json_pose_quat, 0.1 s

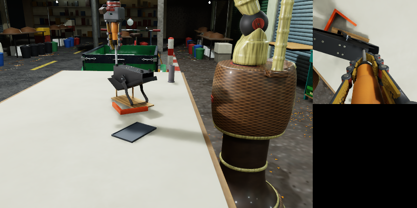R 695 16 271, -2 -2 -100, 91 -42 -1, 25. Base. Camera 454 1289 400, 3 -95 -31, -100 -3 1
{"arm": {"position": [0.695, 0.016, 0.271], "rotation": [0.004, 0.843, 0.538, -0.012], "gripper": 0.025}, "base": [0.000, 0.000, 0.000]}

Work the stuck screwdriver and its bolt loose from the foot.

{"arm": {"position": [0.694, 0.017, 0.272], "rotation": [0.002, 0.843, 0.538, -0.015], "gripper": 0.007}}
